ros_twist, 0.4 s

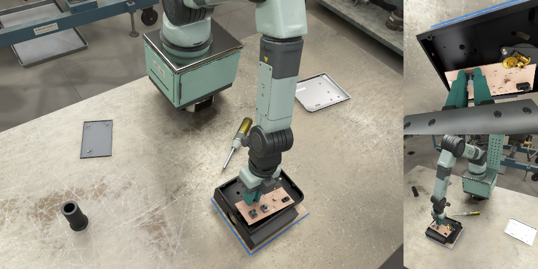R 483 -128 88, 14 -10 -99, 12 99 -8, 15. Camera 662 -489 829, -46 40 -80, 57 82 8

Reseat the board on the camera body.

twist: {linear: {x: 0.000, y: 0.000, z: 0.000}, angular: {x: 0.00, y: 0.00, z: 0.00}}
gripper: {position: 0.000}
